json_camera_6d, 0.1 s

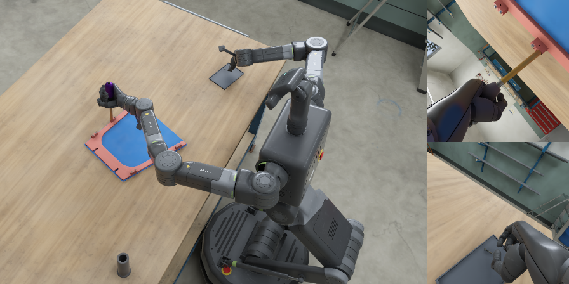R 80 -349 2257, -34 48 81, 27 -78 57, 0, tips 17 36 106, 18 58 108, 7 43 74, -10 41 66, -21 39 59. L -466 -168 1890, -99 9 -10, 13 72 -68, 0, tips 36 -63 103, 19 -35 71, 5 -34 71, -9 -29 65, -21 -29 64. Base. Camera 1631, 12 -58 -80
{"right": {"position": [0.080, -0.349, 2.257], "rotation": [-0.902, -0.411, -0.133, 0.269, -0.776, 0.570], "gripper": 0.000, "thumb": [0.017, 0.036, 0.106], "index": [0.018, 0.058, 0.108], "middle": [0.007, 0.043, 0.074], "ring": [-0.010, 0.041, 0.066], "little": [-0.021, 0.039, 0.059]}, "left": {"position": [-0.466, -0.168, 1.890], "rotation": [-0.012, 0.692, 0.722, 0.133, 0.717, -0.685], "gripper": 0.000, "thumb": [0.036, -0.063, 0.103], "index": [0.019, -0.035, 0.071], "middle": [0.005, -0.034, 0.071], "ring": [-0.009, -0.029, 0.065], "little": [-0.021, -0.029, 0.064]}, "base": [0.000, 0.000, 0.000]}

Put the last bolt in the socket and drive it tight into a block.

{"right": {"position": [0.080, -0.349, 2.257], "rotation": [-0.903, -0.410, -0.132, 0.269, -0.776, 0.571], "gripper": 0.000, "thumb": [0.017, 0.036, 0.106], "index": [0.019, 0.058, 0.108], "middle": [0.007, 0.043, 0.074], "ring": [-0.010, 0.041, 0.066], "little": [-0.021, 0.039, 0.060]}, "left": {"position": [-0.467, -0.164, 1.894], "rotation": [-0.020, 0.691, 0.723, 0.134, 0.718, -0.682], "gripper": 0.000, "thumb": [0.034, -0.065, 0.102], "index": [0.021, -0.044, 0.057], "middle": [0.005, -0.043, 0.058], "ring": [-0.010, -0.041, 0.054], "little": [-0.022, -0.039, 0.047]}, "base": [0.000, 0.000, 0.000]}
